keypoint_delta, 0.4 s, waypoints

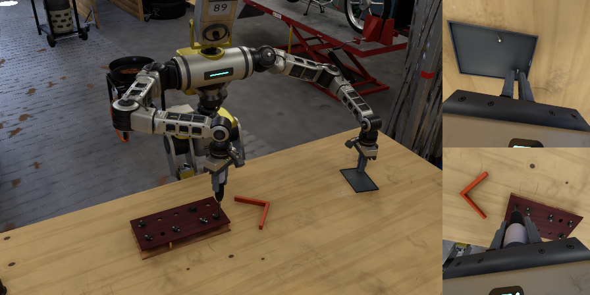R -2 839 1064, -1 100 1, -58 0 -82, 34. L 576 1008 1391, 0 100 0, -13 0 99, 10. Base. Camera 1794, 0 55 84, 100 0 0

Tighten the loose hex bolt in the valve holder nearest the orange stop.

R498505504496499491507499507 L500492500 B500500500
